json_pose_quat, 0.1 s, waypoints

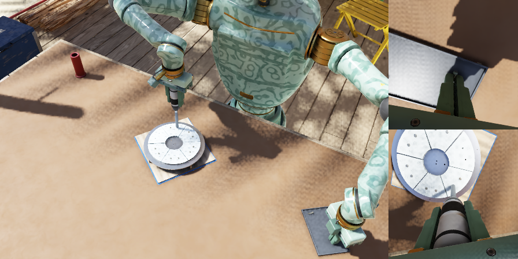R 464 -144 178, 0 1 -100, 1 -100 -1, 33. L 583 478 17, 0 0 -100, 71 70 0, 2. Base. Camera 1157 339 976, -57 -34 -75, -51 86 0
{"right": {"position": [0.464, -0.144, 0.178], "rotation": [0.005, -1.000, -0.004, 0.000], "gripper": 0.033}, "left": {"position": [0.583, 0.478, 0.017], "rotation": [0.000, -0.386, -0.923, 0.000], "gripper": 0.002}, "base": [0.000, 0.000, 0.000]}

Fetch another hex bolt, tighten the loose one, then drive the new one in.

{"right": {"position": [0.464, -0.144, 0.174], "rotation": [0.003, -1.000, -0.004, 0.000], "gripper": 0.023}, "left": {"position": [0.583, 0.477, 0.023], "gripper": 0.005}, "base": [0.000, 0.001, 0.000]}
